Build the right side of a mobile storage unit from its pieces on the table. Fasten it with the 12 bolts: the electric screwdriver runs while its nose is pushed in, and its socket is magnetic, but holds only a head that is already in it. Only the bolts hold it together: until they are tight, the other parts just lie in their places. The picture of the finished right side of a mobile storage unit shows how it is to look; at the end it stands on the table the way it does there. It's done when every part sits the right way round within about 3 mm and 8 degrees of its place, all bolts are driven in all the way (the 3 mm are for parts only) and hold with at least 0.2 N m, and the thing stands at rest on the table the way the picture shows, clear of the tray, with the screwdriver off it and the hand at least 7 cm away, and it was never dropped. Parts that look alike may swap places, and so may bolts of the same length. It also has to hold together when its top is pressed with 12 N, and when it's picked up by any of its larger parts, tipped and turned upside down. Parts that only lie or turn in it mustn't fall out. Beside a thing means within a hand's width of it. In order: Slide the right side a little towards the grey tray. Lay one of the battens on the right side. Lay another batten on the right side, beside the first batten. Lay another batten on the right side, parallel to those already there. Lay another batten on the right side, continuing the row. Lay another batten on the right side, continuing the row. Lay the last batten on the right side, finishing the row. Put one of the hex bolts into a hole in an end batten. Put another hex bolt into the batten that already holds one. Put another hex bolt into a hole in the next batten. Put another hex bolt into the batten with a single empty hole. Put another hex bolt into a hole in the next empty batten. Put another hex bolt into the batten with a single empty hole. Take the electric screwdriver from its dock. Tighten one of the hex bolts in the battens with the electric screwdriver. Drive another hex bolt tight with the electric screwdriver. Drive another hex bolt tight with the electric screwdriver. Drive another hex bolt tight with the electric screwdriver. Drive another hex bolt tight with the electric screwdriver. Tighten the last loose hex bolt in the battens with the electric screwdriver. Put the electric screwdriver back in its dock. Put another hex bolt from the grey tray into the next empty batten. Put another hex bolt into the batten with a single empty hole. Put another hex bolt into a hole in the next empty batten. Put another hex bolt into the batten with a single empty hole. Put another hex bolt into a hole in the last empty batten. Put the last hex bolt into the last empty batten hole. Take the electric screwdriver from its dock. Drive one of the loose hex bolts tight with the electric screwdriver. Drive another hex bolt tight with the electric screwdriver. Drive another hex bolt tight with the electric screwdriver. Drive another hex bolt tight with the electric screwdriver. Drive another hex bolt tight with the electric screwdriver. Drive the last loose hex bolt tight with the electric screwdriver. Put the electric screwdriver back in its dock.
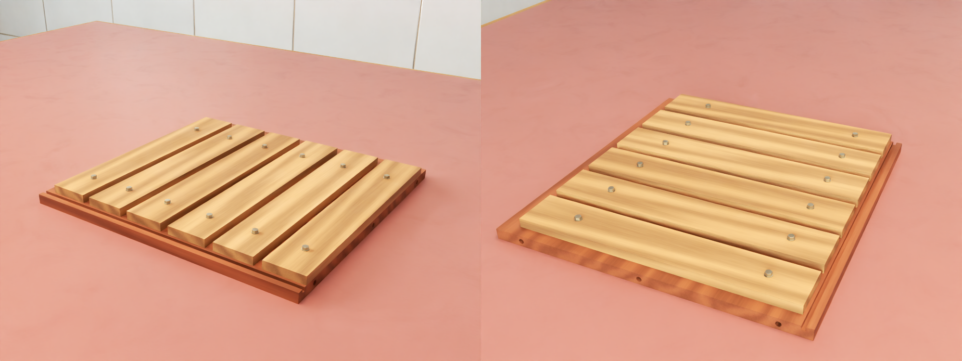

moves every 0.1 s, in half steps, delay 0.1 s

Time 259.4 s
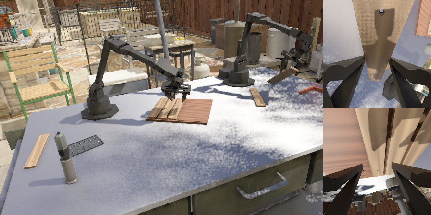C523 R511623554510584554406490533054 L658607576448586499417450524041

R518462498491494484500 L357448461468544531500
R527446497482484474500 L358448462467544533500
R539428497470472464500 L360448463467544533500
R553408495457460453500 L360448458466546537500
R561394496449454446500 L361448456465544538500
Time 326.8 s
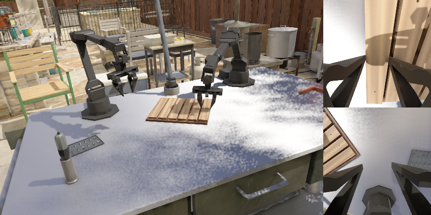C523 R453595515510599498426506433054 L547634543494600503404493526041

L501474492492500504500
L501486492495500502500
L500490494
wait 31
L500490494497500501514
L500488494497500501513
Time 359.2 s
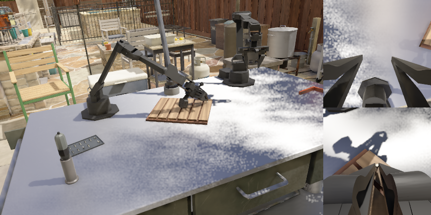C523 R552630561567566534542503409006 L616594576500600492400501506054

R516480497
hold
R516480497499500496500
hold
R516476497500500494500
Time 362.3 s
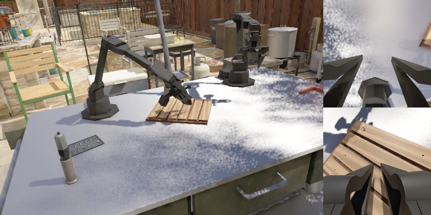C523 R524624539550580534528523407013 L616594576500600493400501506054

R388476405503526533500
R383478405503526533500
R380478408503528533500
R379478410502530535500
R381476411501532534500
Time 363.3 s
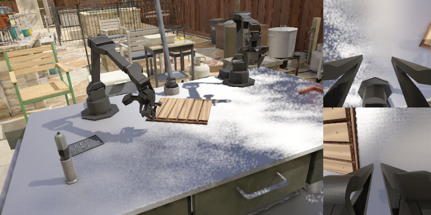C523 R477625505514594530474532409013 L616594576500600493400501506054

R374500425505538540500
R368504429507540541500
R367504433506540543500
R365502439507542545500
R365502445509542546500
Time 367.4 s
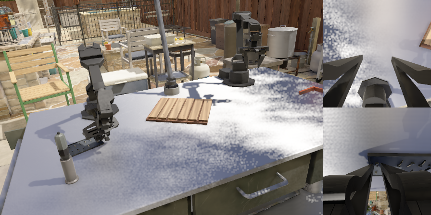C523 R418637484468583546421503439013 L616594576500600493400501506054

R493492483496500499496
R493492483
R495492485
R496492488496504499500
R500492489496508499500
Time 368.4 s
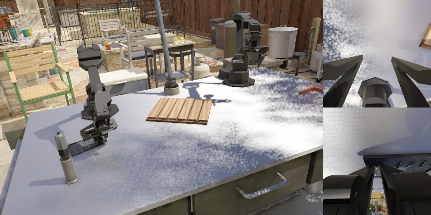C523 R417638484472583549415503447008 L616594576500600493400501506054

R501490490496516499500
hold
hold
hold
hold
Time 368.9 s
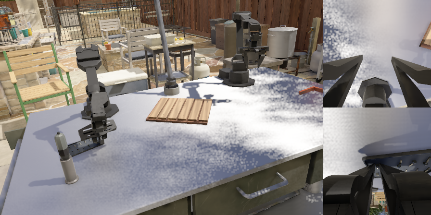C523 R417638484478583551411504455008 L616594576500600493400501506054

hold
hold
hold
R500490489496504501492
hold
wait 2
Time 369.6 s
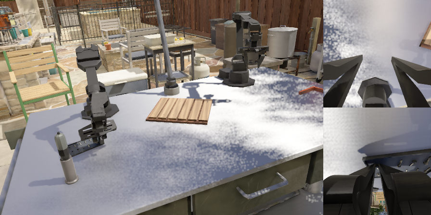C523 R417638484478583551410503456006 L616594576500600493400501506054

R500490487
R501482485494500498500
R504470484492498497500
R504460484
R504450484491498497500
R504442484
R501440485
R501446485
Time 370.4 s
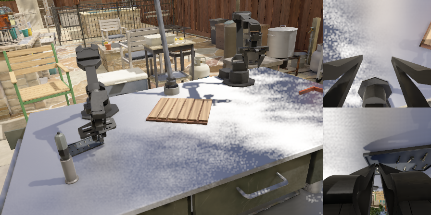C523 R417635483478583551410503456006 L616594577500600493400501506054

R501454485
hold
hold
hold
hold
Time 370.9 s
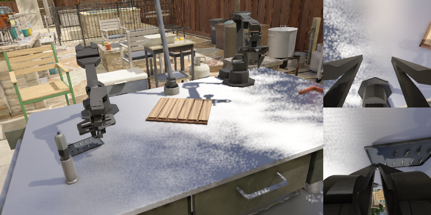C523 R417631483478583551410503456006 L616594577500600493400501506054

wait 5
R507474487491498495500
R517474489490496492500
R539472493487490483500
R571470498483480471500
R604468505479470457500
R629466512478464450500
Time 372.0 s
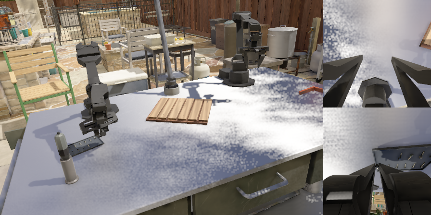C523 R423630483483587547414510451006 L616594577500600493400501506054

R641464514475462444500
R647462517476462443500
R650462520476464443500
R651464522475464444500
R651464529477466445500
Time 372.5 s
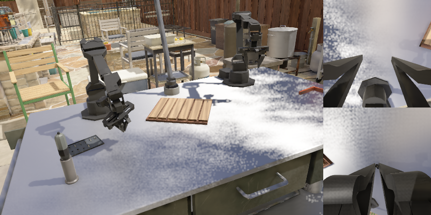C523 R450627486506594534437530429006 L616594577500600493400501506054

R649464534477466445500
R647462540479466446500
R643460545478468448500
R641466551480470448500
R642474555481472451500
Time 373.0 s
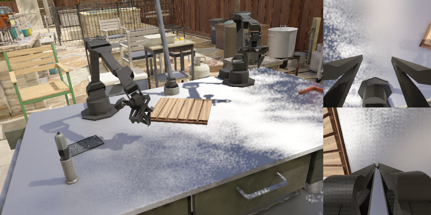C523 R475624493528592528464537414006 L616594577500600493400501506054

R642476553483474452500
R646472550481476453500
R646474550481478453500
R648472549481480453500
R649470551481482453500
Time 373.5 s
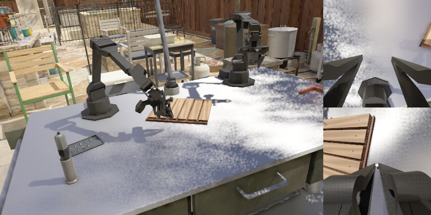C523 R501623504550583526492534406006 L616594577500600493400501506054

R651472554480484455500
R646476554479486457500
R639478552480490461500
R621486543482492466500
R594494529486496474500
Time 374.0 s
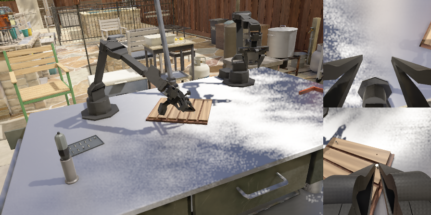C523 R530622516569569523513520403006 L616594577500600493400501506054

R565504515490498481500
R537510505
R520506499496502492500
R511498498
R507492498
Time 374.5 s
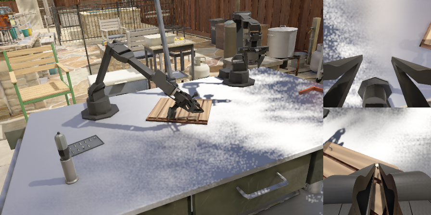C523 R539627519574564521515514402006 L616594577500600493400501506054

hold
hold
hold
hold
hold
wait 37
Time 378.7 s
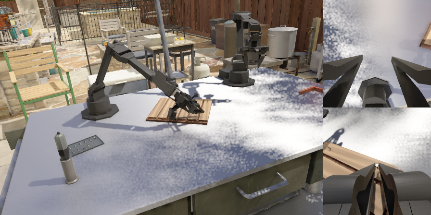C523 R539627519574564521515514402006 L616594577500600492400501506054

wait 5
R504486499
R505488498499500497500
hold
R506492494498500499500
R506492494
R506494496
R508486494
R512482491496500494500
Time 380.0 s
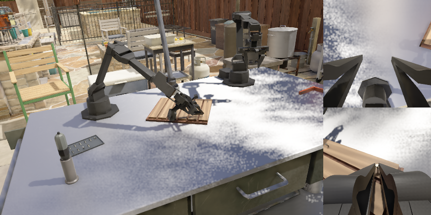C523 R539629519573565521515515402006 L616594577500600492400501506054

R514480490496500494500
hold
R514482490498500495500
hold
hold
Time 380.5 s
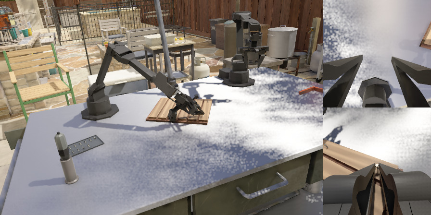C523 R540629519573565521515514402006 L616594577500600492400501506054

R511482493
hold
R511482493
R511484493
hold
R511484493498500495500
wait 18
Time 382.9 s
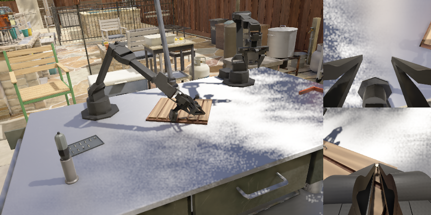C523 R541629518574564521515514402006 L616594577500600492400501506054

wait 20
R506476494
R506464496498500495500
R504458495
R499458496498502495500
R498458495
R498460495496502494500
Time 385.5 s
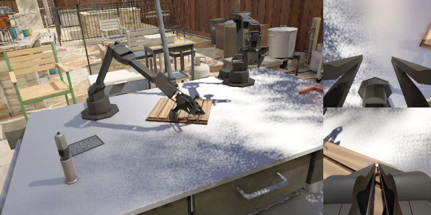C523 R540629518573565521515514402006 L616594577500600492400501506054

R499468496
R499482496497502497500
R504486495
R506484494498500495500
R509482493
hold
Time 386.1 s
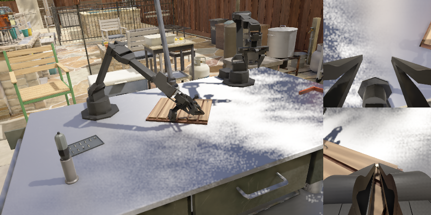C523 R540629518573565520515514402006 L616594577500600492400501506054

R510484491
hold
R512484491
hold
R513478494
hold
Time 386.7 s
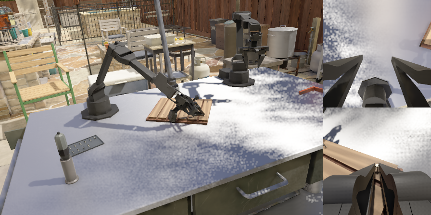C523 R540630518573565521515515402006 L616594577500600492400501506054

hold
hold
hold
hold
hold
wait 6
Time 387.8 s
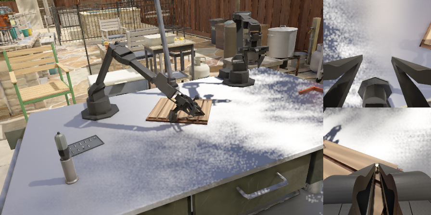C523 R540630518573565521515514402006 L616594577500600492400501506054

hold
hold
hold
hold
hold
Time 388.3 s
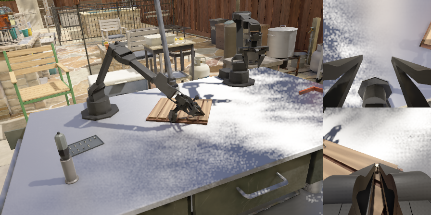C523 R540630518573565521515514402006 L616594577500600492400501506054

hold
hold
hold
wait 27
R511476493498500493515
R511476493498500493507
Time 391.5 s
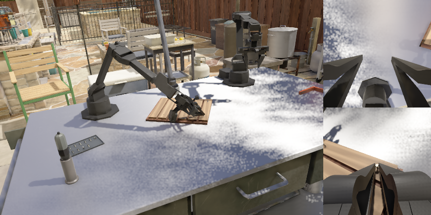C523 R540630518573565521515514402006 L616594577500600492400501506054

hold
hold
R509474493
R506468494
R501456492
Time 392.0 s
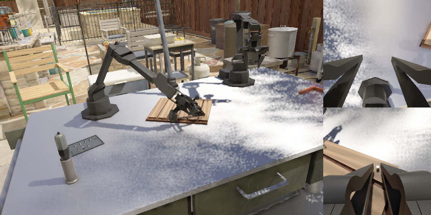C523 R540630518573565521515515402013 L616594577500600492400501506054

R491438488498502495500
R474428482505512498500
R452424474516524502500
R431436467530540506500
R414450461540554512500
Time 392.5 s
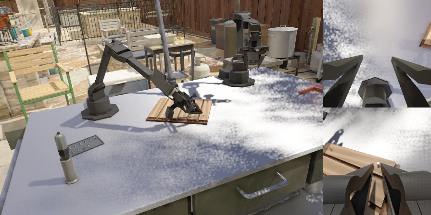C523 R535626517573566520508521403013 L616594577500600492400501506054

R402458459548564513500
R396464458550570514500
R391466459551572512500
R391468459551574512500
R391470459552574510500
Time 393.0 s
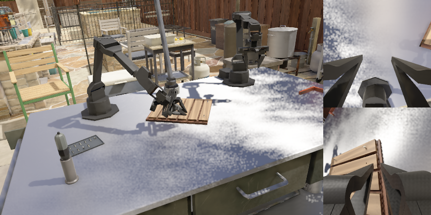C523 R516624510571569512463552423013 L616594577500600492400501506054

R392470457550576507500
R392474457549576505500
R393476455547578504500
R392480457546578502500
R389482460544580501500
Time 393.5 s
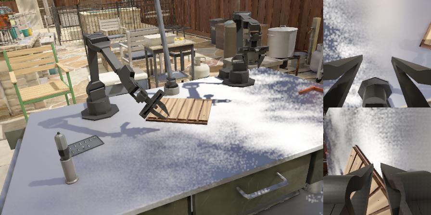C523 R494623503569572502430567477013 L616594577500600492400501506054

R388484462545580499500
R388486464544580497500
R389488465542580496500
R389490465541582493500
R391490467539582493500
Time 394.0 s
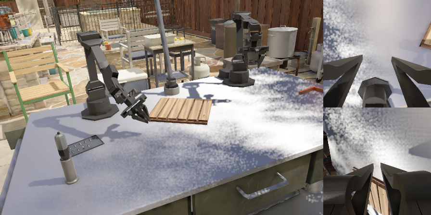C523 R472623496566575489434564539013 L616594577500600492400501506054

R388492468539584491500
R387492472538584490500
R386494474536584488500
R385496476534584487500
R385498476533584484500
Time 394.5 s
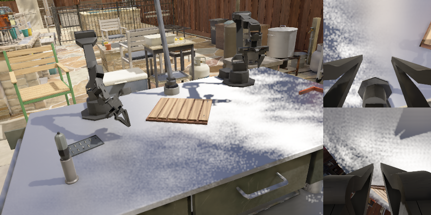C523 R450624491559577475475547584013 L616594577500600492400501506054

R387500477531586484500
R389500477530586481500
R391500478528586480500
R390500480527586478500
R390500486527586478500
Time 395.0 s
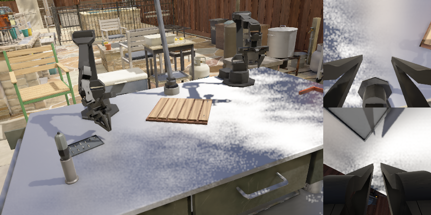C523 R428626487549578462533524591013 L616594577500600492400501506054

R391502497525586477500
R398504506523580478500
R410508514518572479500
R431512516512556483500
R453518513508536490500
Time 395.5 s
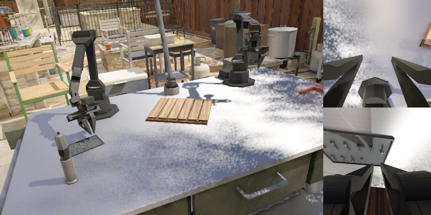C523 R409629487537580452579501562013 L616594577500600492400501506054

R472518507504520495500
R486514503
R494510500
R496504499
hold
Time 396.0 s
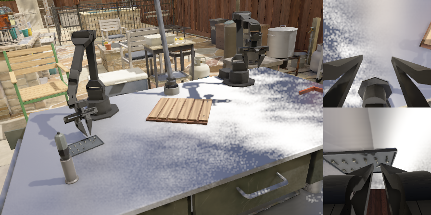C523 R404632489534580451585496552013 L616594577500600492400501506054

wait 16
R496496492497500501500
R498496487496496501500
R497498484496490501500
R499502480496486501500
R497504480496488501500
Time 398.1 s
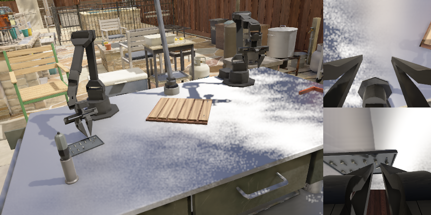C523 R405633489535580452584496554013 L616594577500600492400501506054

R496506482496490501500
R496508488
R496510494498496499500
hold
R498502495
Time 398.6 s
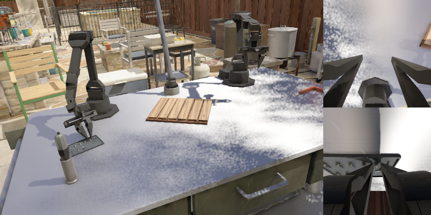C523 R405636488538580454580496560013 L616594577500600492400501506054

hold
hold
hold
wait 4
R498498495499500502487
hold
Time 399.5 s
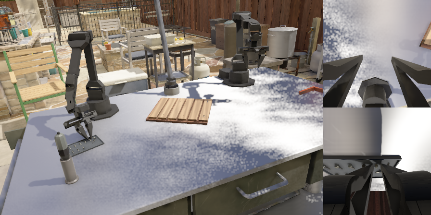C523 R405636488539580454580496560013 L616594577500600492400501506054

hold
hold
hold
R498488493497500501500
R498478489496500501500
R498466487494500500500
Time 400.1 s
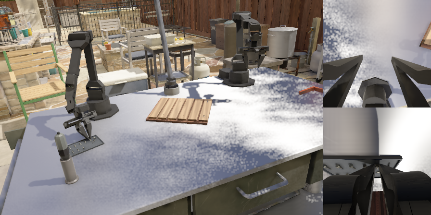C523 R404636488538580454580496560006 L616594577500600492400501506054

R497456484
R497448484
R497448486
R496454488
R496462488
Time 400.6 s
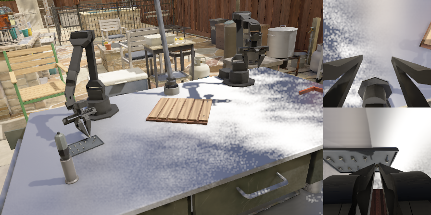C523 R405631488539580454580495560006 L616594577500600492400501506054

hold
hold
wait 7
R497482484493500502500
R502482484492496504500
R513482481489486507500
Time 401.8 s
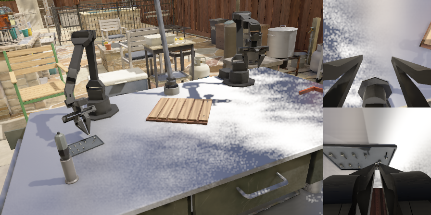C523 R405629488539580454580496560006 L616594577500600492400501506054

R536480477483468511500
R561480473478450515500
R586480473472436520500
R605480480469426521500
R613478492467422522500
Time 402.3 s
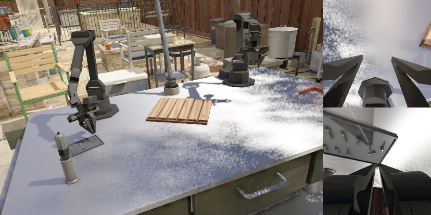C523 R414628486544579457560510579006 L616594577500600492400501506054

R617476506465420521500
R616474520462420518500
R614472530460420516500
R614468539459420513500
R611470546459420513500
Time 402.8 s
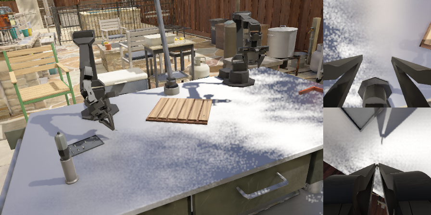C523 R437626490555577468506534594006 L616594577500600492400501506054

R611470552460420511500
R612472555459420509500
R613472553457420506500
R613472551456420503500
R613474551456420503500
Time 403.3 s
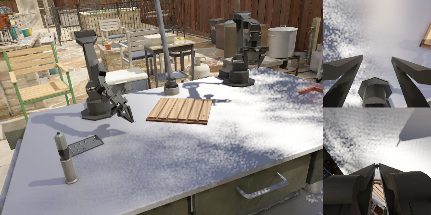C523 R458624502563576482454554571006 L616594577500600492400501506054

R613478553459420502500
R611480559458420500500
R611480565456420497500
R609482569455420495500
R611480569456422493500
